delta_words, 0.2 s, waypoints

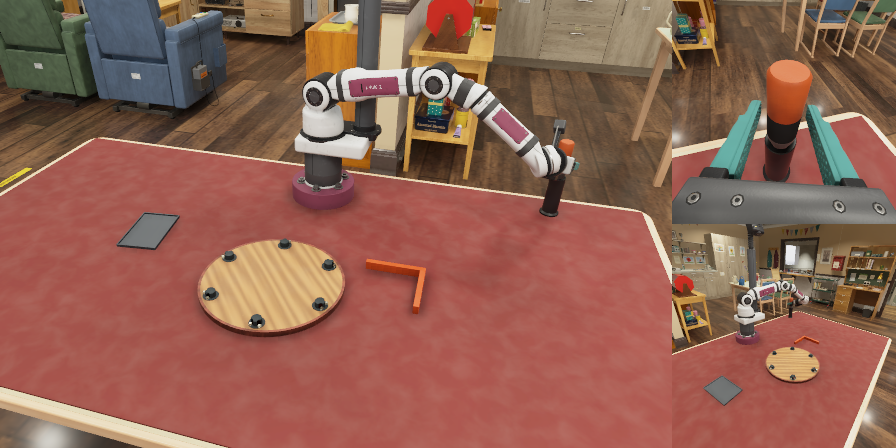R 577 582 1201, 54 37 76, 82 0 -58, 51. Camera 724, 1 54 84, 100 -1 0

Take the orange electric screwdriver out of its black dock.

R right 0 close 33
